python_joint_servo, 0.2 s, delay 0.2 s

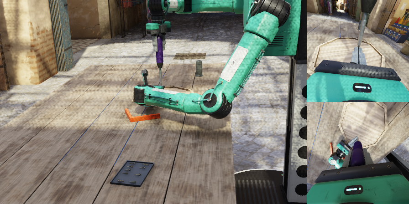R joints 89 22 -84 101 -90 95 -56, 543 -24 265, 0 0 -100, -71 -70 0, 33. L joints 30 19 -40 76 115 -74 92, 545 -14 74, -26 -96 -12, -96 26 0, 2. Torso joints 646. Base. Camera 268 1773 589, 17 -94 -31, -99 -16 -5
right.servo_j([1.549, 0.387, -1.467, 1.763, -1.572, 1.665, -0.977])
right.gripper.move(0.033)
left.servo_j([0.517, 0.325, -0.695, 1.330, 1.999, -1.298, 1.601])
left.gripper.move(0.002)
torso.move(0.646)
base.move(0.000, 0.000, 0.000)

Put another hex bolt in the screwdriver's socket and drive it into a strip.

right.servo_j([1.537, 0.389, -1.475, 1.767, -1.585, 1.654, -0.977])
right.gripper.move(0.023)
left.gripper.move(0.000)
